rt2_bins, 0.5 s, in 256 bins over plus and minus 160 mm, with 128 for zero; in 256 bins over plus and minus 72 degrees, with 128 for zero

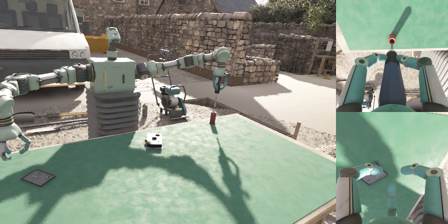R 484 -581 91, -1 4 -100, -90 42 2, 44, tips 0 -30 134, 26 15 135, -26 15 135. L 385 651 277, 0 0 -100, 47 -88 0, 26, tips 0 19 143, 18 -11 144, -20 -12 145. Base. Camera 1522 -455 650, -80 49 -35, 50 86 7

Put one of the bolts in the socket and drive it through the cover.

0 183 167 129 125 127 172 77 128 112 135 141 136 132 115 136 132 128 128 128 128 128 128 234 128 128 128 128 128 128 128 128 128 128 128 128
